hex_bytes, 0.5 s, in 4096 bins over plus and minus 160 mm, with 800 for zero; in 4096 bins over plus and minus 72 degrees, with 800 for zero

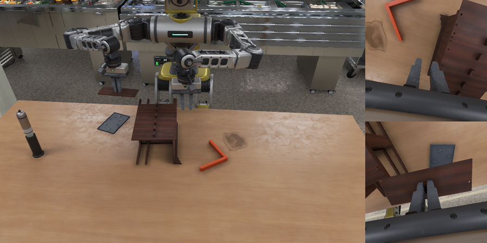R -300 674 1119, 0 100 0, -99 0 17, 7. L 7 667 967, 1 100 -1, -100 1 -1, 20. Base. Camera 888, -1 61 79, 100 1 0

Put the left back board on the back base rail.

72228380B7FB801745FFF800800800800800800D25800800800
